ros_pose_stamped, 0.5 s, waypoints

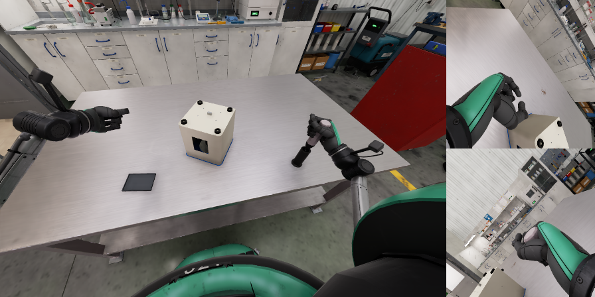R 459 -403 224, 64 77 6, 75 -64 18, 0, tips 36 65 102, 20 36 70, 5 35 70, -9 29 67, -21 28 67. L 597 199 256, 49 -80 -34, -66 -60 46, 4, tips 18 -33 106, 18 -60 108, 6 -44 74, -10 -41 65, -22 -39 60. Base. Camera 115 -18 574, 62 -15 -77, -22 -98 2
right_pose: {position: {x: 0.4592, y: -0.4033, z: 0.2242}, orientation: {x: -0.594, y: -0.345, z: -0.683, w: 0.248}}
right_gripper: {position: 0.0000}
right_thumb: {thumb_x: 0.0359, thumb_y: 0.0655, thumb_z: 0.1016}
right_index: {index_x: 0.0198, index_y: 0.0365, index_z: 0.0699}
right_middle: {middle_x: 0.0054, middle_y: 0.0346, middle_z: 0.0701}
right_ring: {ring_x: -0.0088, ring_y: 0.0294, ring_z: 0.0674}
right_little: {little_x: -0.0208, little_y: 0.0281, little_z: 0.0666}
left_pose: {position: {x: 0.5975, y: 0.1987, z: 0.2560}, orientation: {x: 0.791, y: -0.205, z: 0.416, w: 0.399}}
left_gripper: {position: 0.0039}
left_thumb: {thumb_x: 0.0179, thumb_y: -0.0331, thumb_z: 0.1061}
left_index: {index_x: 0.0182, index_y: -0.0605, index_z: 0.1079}
left_middle: {middle_x: 0.0064, middle_y: -0.0436, middle_z: 0.0740}
left_ring: {ring_x: -0.0098, ring_y: -0.0407, ring_z: 0.0654}
left_little: {little_x: -0.0215, little_y: -0.0390, little_z: 0.0600}
base: {forward: 0.0000, left: 0.0000, turn_left: 0.000}

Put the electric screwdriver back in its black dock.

right_pose: {position: {x: 0.4572, y: -0.4028, z: 0.2062}, orientation: {x: -0.595, y: -0.350, z: -0.681, w: 0.244}}
right_thumb: {thumb_x: 0.0339, thumb_y: 0.0714, thumb_z: 0.0979}
right_index: {index_x: 0.0208, index_y: 0.0422, index_z: 0.0527}
right_middle: {middle_x: 0.0054, middle_y: 0.0427, middle_z: 0.0572}
right_ring: {ring_x: -0.0108, ring_y: 0.0395, ring_z: 0.0496}
right_little: {little_x: -0.0218, little_y: 0.0410, little_z: 0.0476}
left_pose: {position: {x: 0.5980, y: 0.1997, z: 0.2556}, orientation: {x: 0.791, y: -0.205, z: 0.416, w: 0.398}}
left_gripper: {position: 0.0044}
left_thumb: {thumb_x: 0.0179, thumb_y: -0.0330, thumb_z: 0.1061}
left_index: {index_x: 0.0180, index_y: -0.0601, index_z: 0.1080}
left_middle: {middle_x: 0.0063, middle_y: -0.0436, middle_z: 0.0735}
left_ring: {ring_x: -0.0098, ring_y: -0.0407, ring_z: 0.0655}
left_little: {little_x: -0.0213, little_y: -0.0390, little_z: 0.0600}
base: {forward: 0.0000, left: 0.0002, turn_left: 0.000}
